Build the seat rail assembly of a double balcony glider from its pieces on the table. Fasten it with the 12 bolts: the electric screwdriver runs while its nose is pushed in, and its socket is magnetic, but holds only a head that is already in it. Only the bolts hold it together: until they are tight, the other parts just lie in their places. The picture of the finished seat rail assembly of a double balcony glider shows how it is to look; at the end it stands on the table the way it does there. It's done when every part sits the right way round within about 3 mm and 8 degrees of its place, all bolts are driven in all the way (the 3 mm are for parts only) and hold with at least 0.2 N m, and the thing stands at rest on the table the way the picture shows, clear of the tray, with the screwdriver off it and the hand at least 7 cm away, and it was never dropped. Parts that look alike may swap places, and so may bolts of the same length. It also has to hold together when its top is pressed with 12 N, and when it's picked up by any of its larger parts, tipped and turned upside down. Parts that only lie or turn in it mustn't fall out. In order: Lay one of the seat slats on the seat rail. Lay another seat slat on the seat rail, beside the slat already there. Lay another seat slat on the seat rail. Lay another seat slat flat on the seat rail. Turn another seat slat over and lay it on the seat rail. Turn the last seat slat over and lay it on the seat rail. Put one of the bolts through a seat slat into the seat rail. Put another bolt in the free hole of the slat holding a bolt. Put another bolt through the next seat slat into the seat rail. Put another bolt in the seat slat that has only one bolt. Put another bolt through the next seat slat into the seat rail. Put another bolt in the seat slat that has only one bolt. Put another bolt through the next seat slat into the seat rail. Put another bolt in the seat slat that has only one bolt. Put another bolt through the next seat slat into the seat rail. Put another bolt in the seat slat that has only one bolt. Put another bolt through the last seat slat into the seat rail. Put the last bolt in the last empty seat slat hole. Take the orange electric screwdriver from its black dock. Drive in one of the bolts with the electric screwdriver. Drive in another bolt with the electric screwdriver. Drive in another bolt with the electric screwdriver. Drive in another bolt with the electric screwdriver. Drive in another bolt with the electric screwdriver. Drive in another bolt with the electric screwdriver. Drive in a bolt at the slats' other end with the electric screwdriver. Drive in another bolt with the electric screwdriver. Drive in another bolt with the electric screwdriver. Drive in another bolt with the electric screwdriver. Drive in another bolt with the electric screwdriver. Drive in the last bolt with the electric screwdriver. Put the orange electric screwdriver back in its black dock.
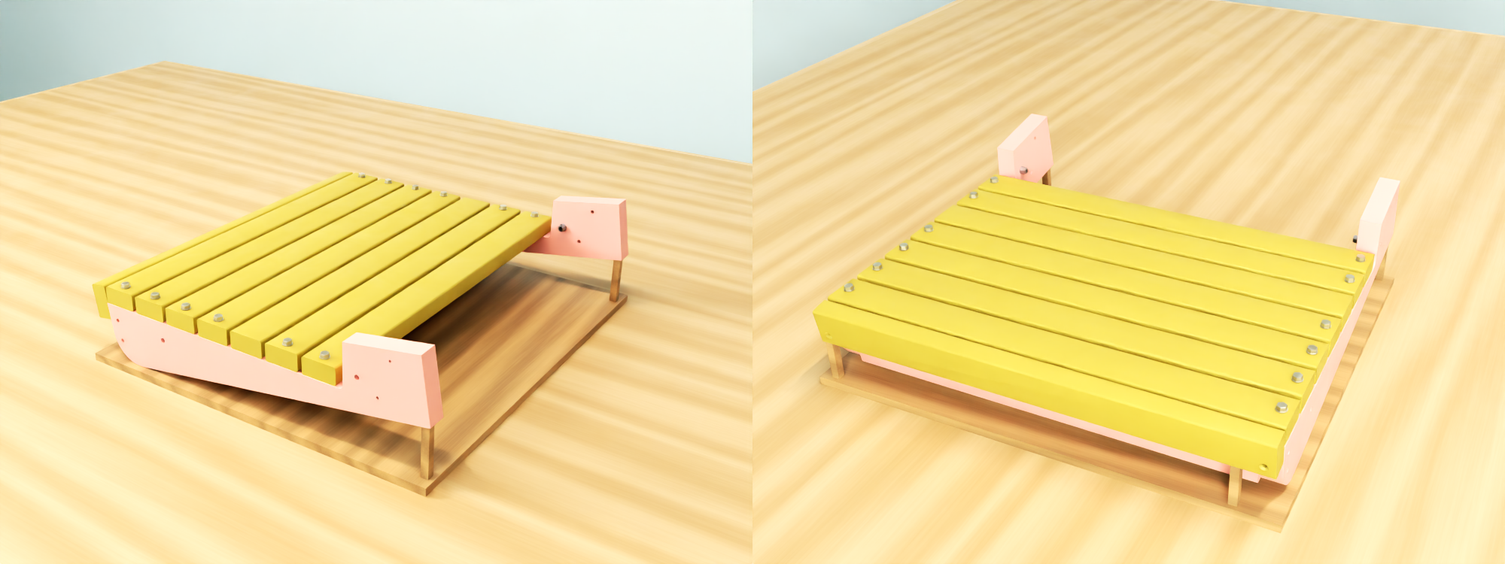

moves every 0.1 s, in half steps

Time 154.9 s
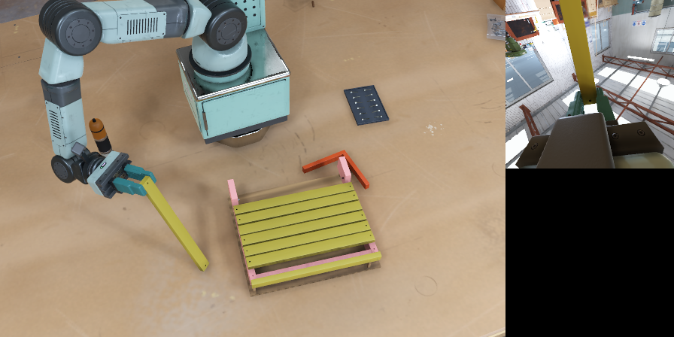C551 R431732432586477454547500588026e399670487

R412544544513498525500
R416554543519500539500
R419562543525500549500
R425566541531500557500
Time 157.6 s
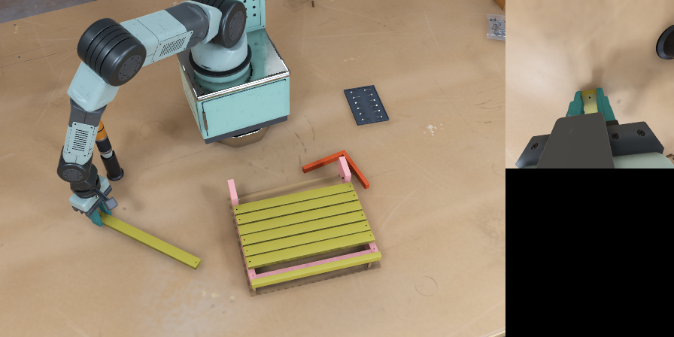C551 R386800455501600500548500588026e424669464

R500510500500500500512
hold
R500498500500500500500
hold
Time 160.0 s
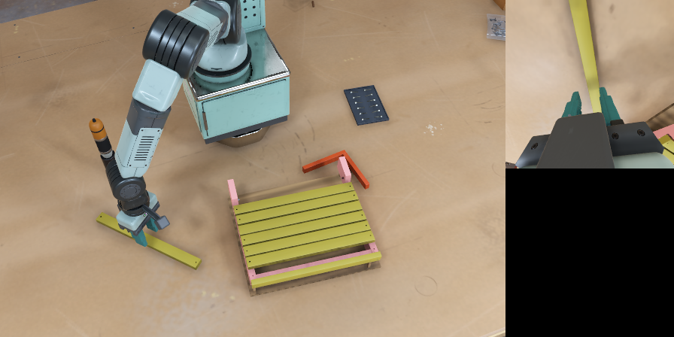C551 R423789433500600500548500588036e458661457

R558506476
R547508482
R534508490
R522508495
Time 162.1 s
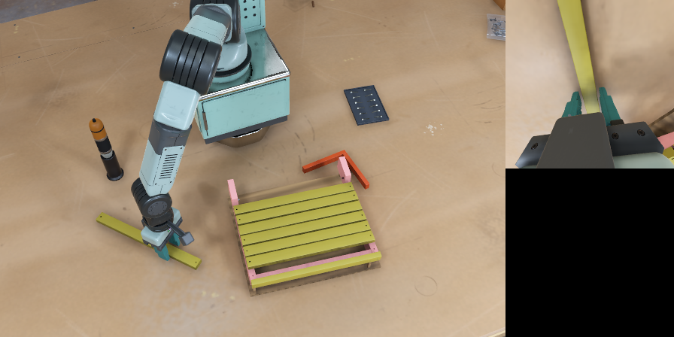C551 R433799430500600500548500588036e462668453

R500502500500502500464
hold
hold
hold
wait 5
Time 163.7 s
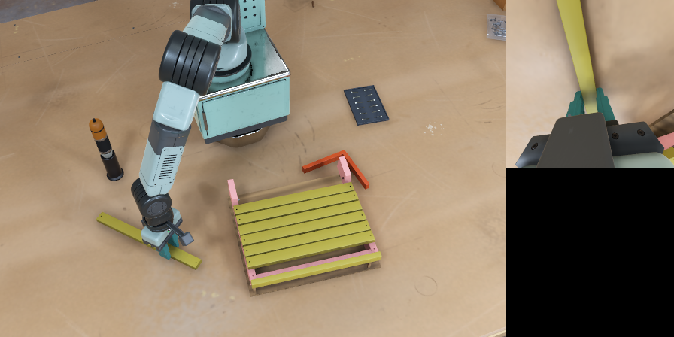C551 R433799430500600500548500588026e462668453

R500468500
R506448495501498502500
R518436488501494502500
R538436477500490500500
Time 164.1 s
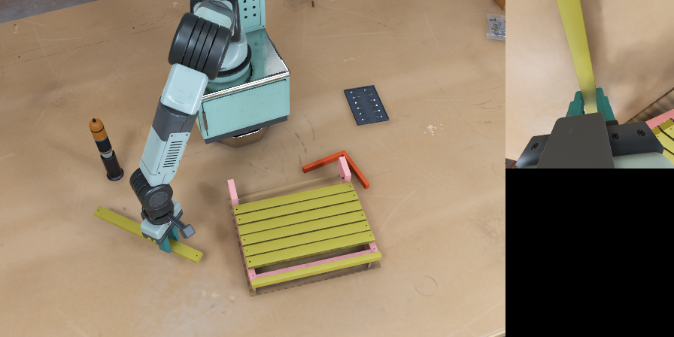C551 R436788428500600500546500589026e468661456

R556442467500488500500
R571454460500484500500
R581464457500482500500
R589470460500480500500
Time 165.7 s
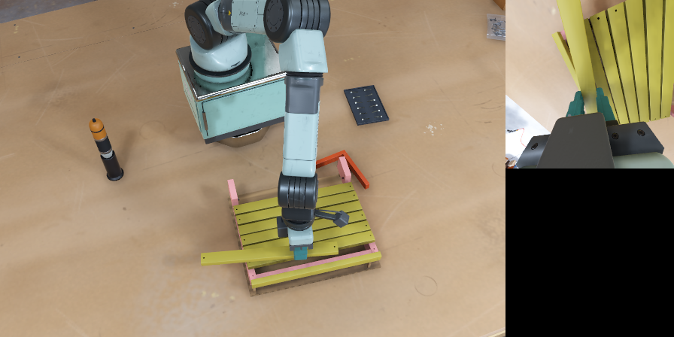C551 R515774413503600500493500600026e512659472

R594508511500484500500
R590510514500484500500
R579512518500486500500
R564516518500488500500
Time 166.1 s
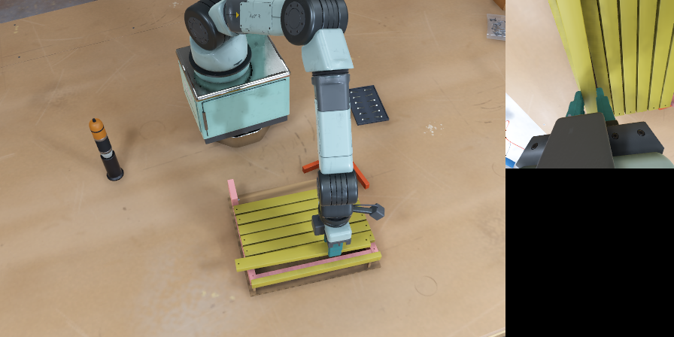C551 R533776416503600501482500598026e521663476

R544516513499492498500
R526516510
R515512503500498500500
R508508501
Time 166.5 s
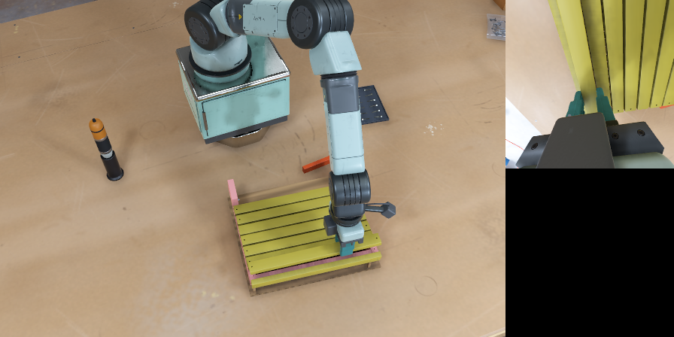C551 R539779418503600501479500598026e524666477

hold
hold
hold
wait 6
R497506500
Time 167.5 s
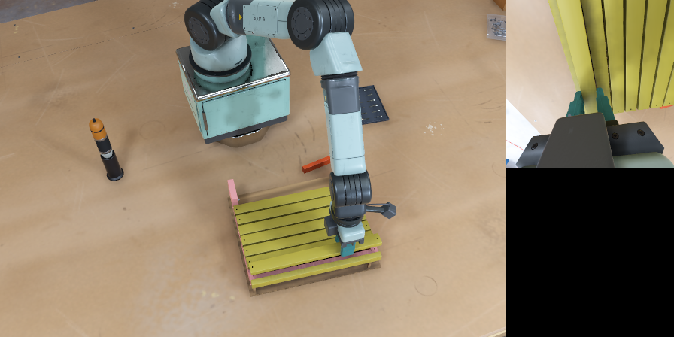C551 R539780418503600501479500598026e524666477

R496518498
R496524498
R499522498
R499514498
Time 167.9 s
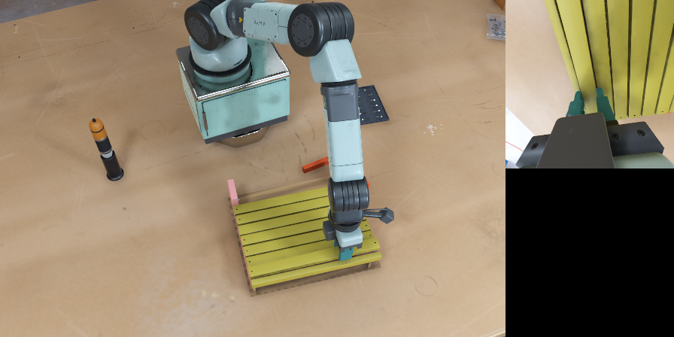C551 R538784418503600501479500598026e524669475

hold
hold
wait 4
R500502500
R501504502
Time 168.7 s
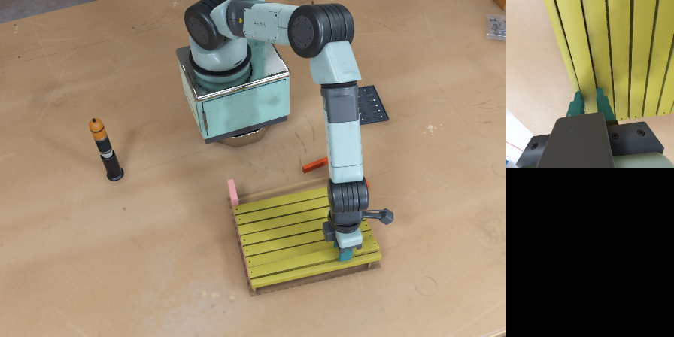C551 R538785418503600501479500598026e524669475

R503504500
R502502499500500500515
R500500500500500500505
hold
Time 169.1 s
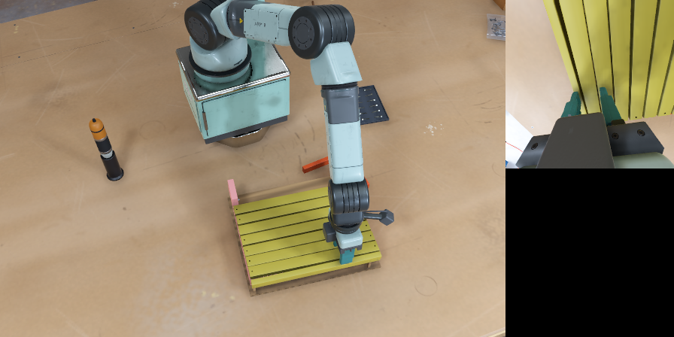C551 R538785418503600501479500598031e524670475

R500500500
hold
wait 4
Re493498495
hold
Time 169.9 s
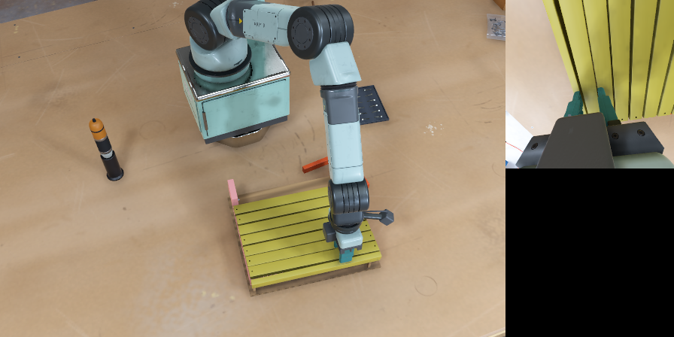C551 R538785418503600501479500598031e524670474

hold
hold
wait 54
R500490500
R500476500500500500503
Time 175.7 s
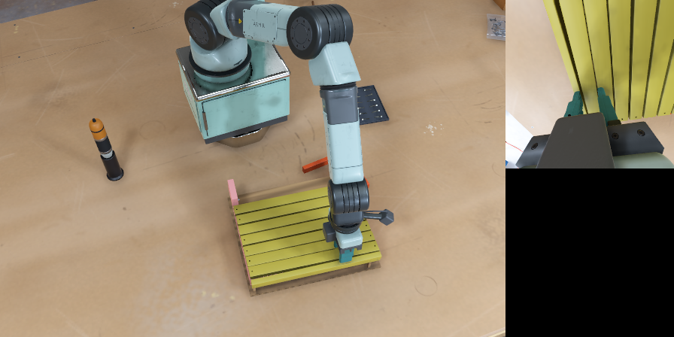C551 R538785418503600501479500598031e523669474

R503468503500498500500
R506468508500494500496
R521474519497484500500
R539484535497472500490
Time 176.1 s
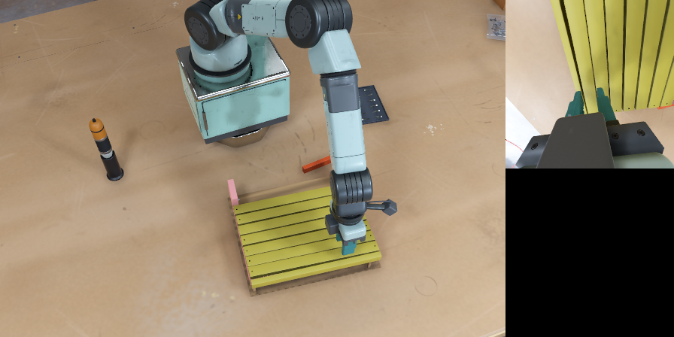C551 R540778420504600500474501597027e523664477

R557490554496458498500
R566494567496448498500
R572496575496444498500
R573500580493440498497
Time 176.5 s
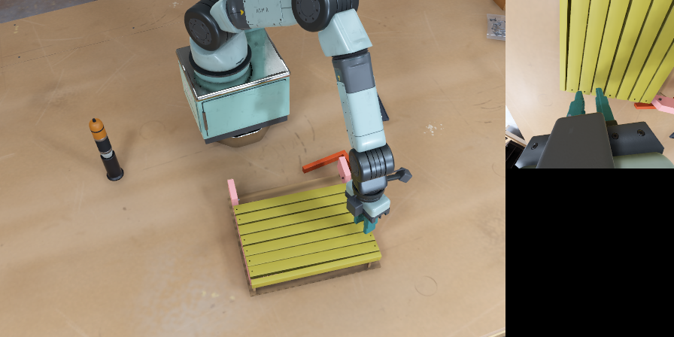C551 R553777433505600499442504582024e527659485

R566502583493440498507
R561502587495442497500
R558500592495440497500
R553498596493440498497
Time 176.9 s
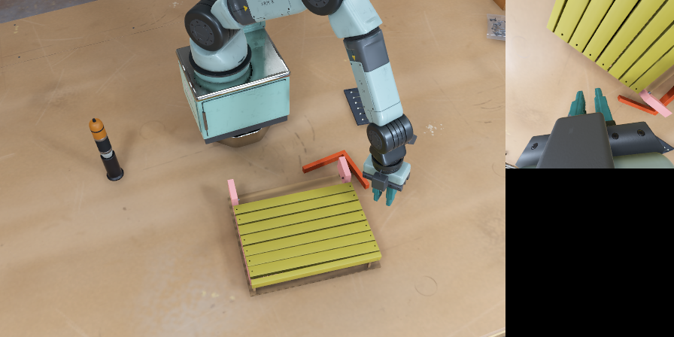C551 R567777451508600496413509549021e530655494

R550500601493438498507
R540502596493440498505
R536504597493438498500
R532502595493438498504
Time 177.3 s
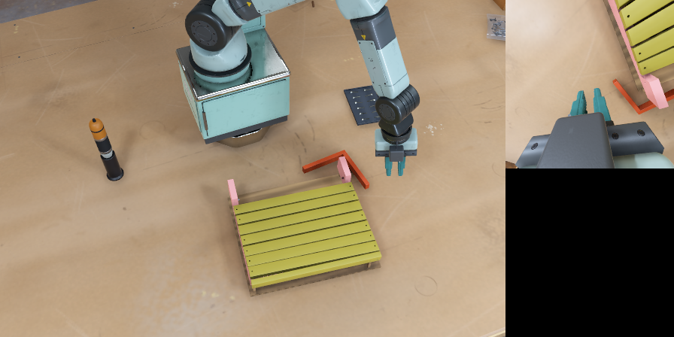C551 R576777472512599495401512505016e533652503

R530504602493436498500
R527504602492438496500
R523506603492438496500
R521508607492436496500
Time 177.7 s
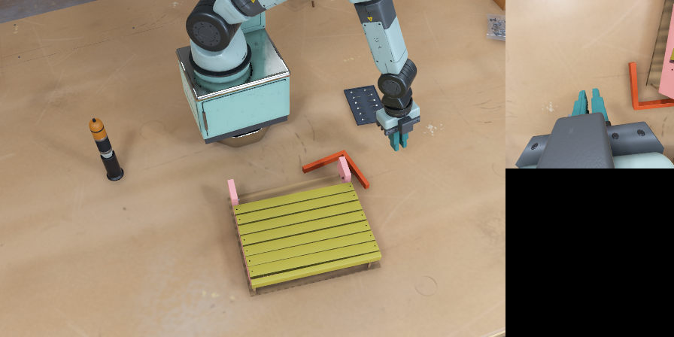C551 R581778495516599496410513458012e535649512

R515506607492436496500
R509504609492436496500
R505504607492436496500
R501508608491434495500
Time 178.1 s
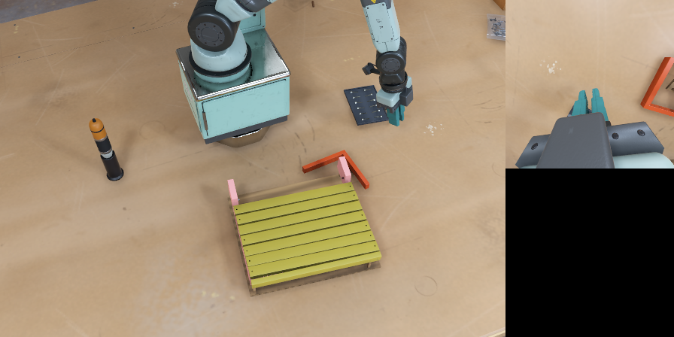C551 R584780518521598498441511420012e537648523

R495512600491436495500
R490516601491434495500
R486520597489436493500
R483524589491442495500
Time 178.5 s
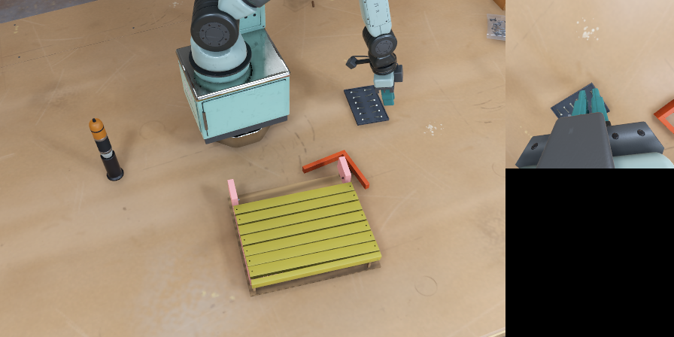C551 R582783539525597501485505401012e539649537

R483526576493452495500
R483528558495462497500
R486524537495474497500
R492520525497484497500
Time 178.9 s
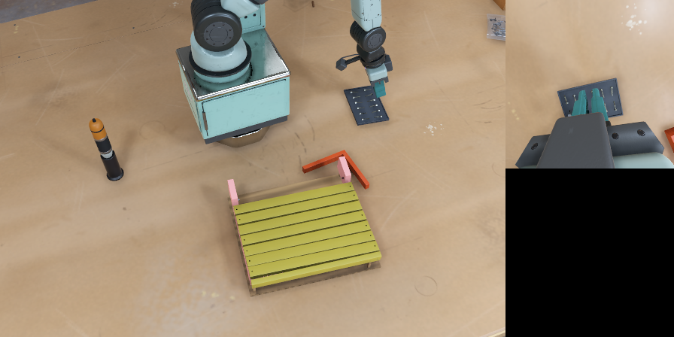C551 R578788552527596504514501401012e541653549

R499512511
R500506503500498500500
hold
hold
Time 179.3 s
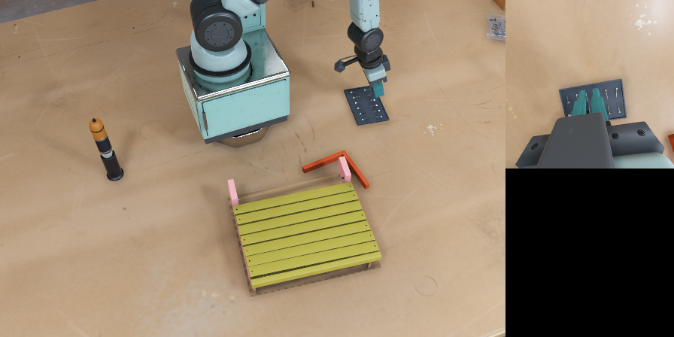C551 R578790554527596505517500402012e541655550

hold
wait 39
R495502504501500494500
R489504506503498487500
R481506508505496481500
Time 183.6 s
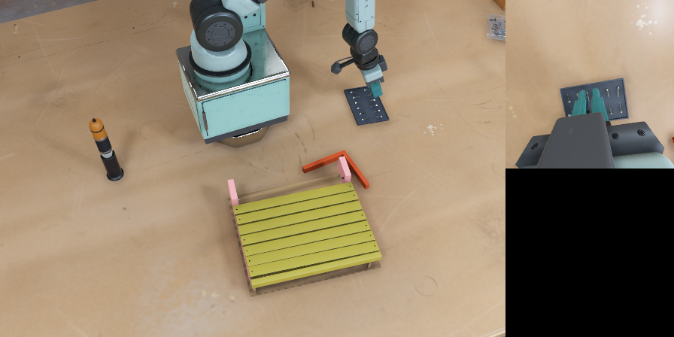C551 R577791554533594507518500402012e541655552

R476506509507494474500
R475506513507494468500
R473506512506496466500
R473504512507496468500
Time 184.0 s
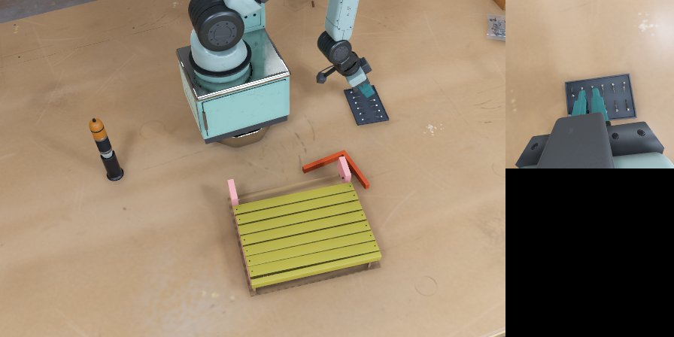C551 R571792557553584512522501402012e543660559

R473504512507494468500
R475504513507494468500
R475504513506494469500
R478508511505496475500
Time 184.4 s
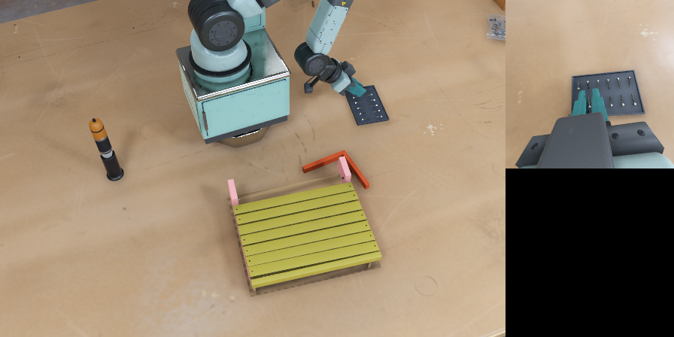C551 R565793559569570519526500404012e548673564

R484512508505498481500
R491514505503498487500
R495514504
R498510501
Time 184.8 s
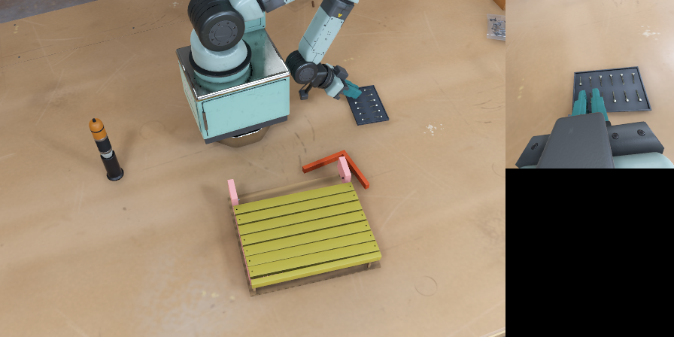C551 R563795560574565521527499404012e551684566

hold
hold
hold
Re520498421
hold
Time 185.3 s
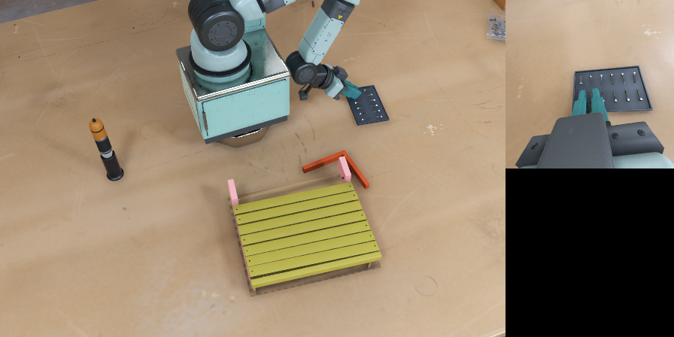C551 R563796560574565520527499404012e553684560

hold
R501502502
R500506500
R500510500
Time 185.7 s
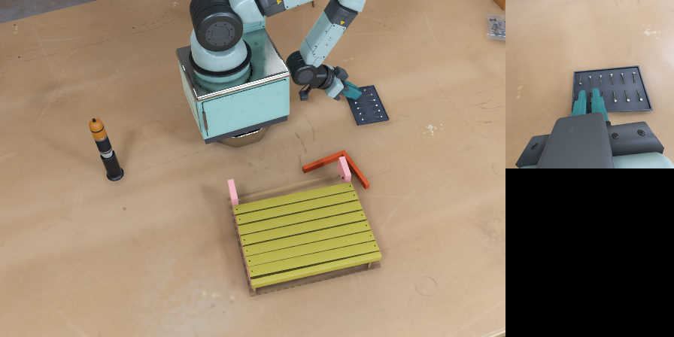C551 R564796560574565520527499404012e554684556

R500508500
R500508500
R499506498
R500506500
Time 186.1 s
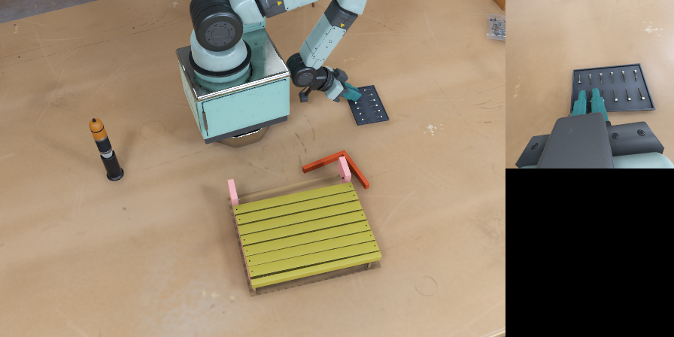C551 R563798560574565521527499404012e554686556

R500506500
R500500500
R499500498
hold
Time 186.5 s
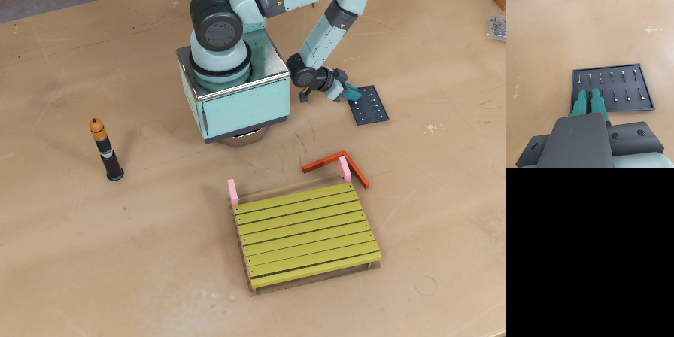C551 R563798560574565521527499404012e554686556

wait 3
R500500500500500500497
hold
hold
R500500500500500500497
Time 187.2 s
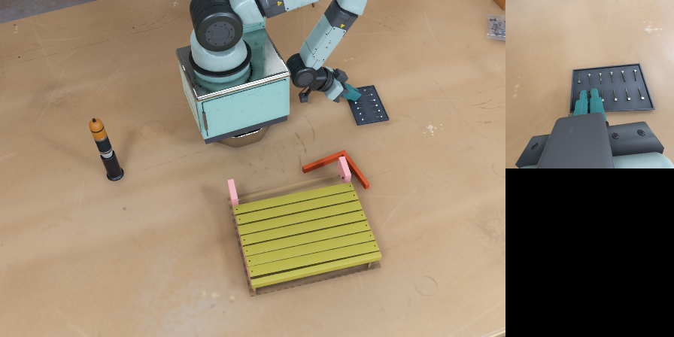C551 R563798560574565521527499404008e554686556

hold
hold
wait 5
Re507500461
hold
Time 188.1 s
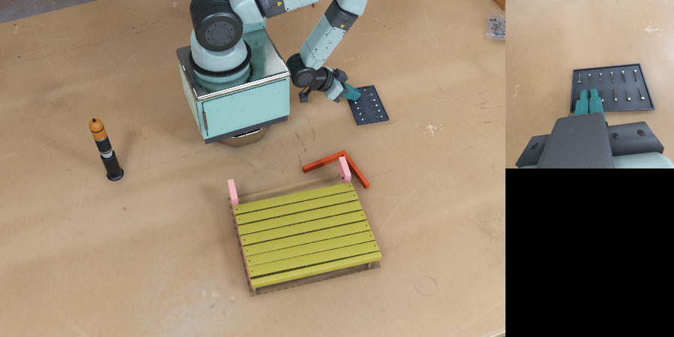C551 R563798560574565521527499404006e555686553

R500500500
hold
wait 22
R500498500
R500486500
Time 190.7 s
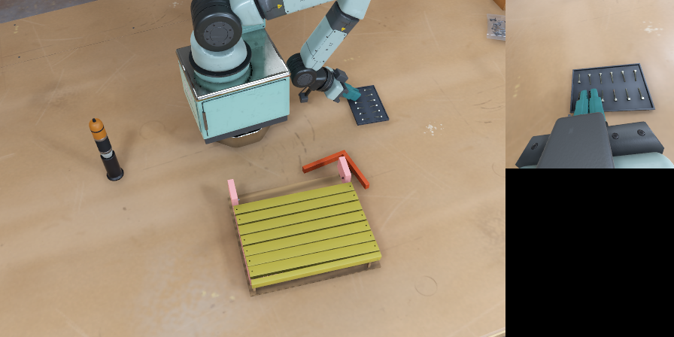C551 R563798560574565521527499404006e555686551

R503470497
R510454484498504504500
R519444469496510508500
R525446448497516513500
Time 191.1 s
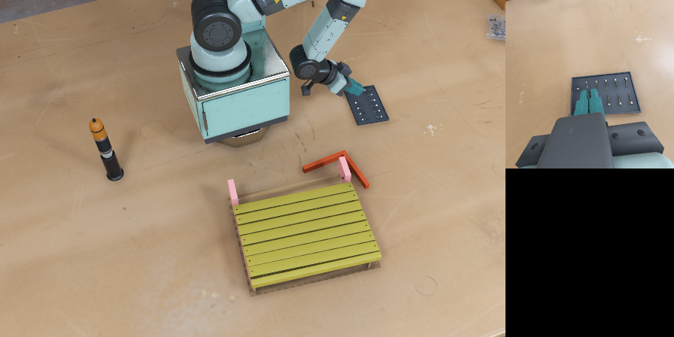C551 R565789557572567517524499403006e552673548

R531454431497522518500
R533464414495524522500
R531470405496526524500
R524478403498526523500
